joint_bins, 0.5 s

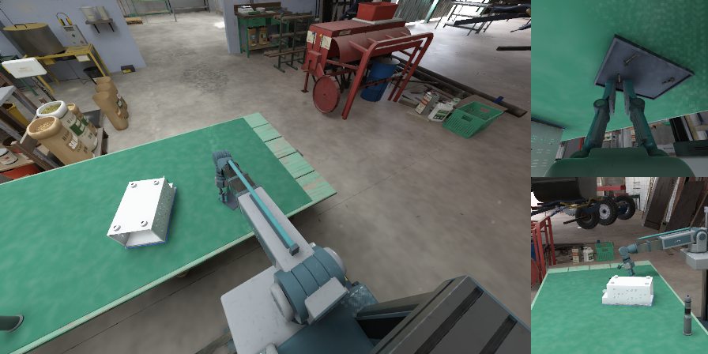R joints -3 83 74 73 13 -99 40, 586 77 22, -29 22 -93, -60 -80 0, 11. Torso joints 580. Base. Head -28 50. Camera 23 133 806, 57 -31 -76, -47 -88 0

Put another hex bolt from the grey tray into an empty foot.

128 128 128 128 128 128 128 1 128 128 128 128 128 128
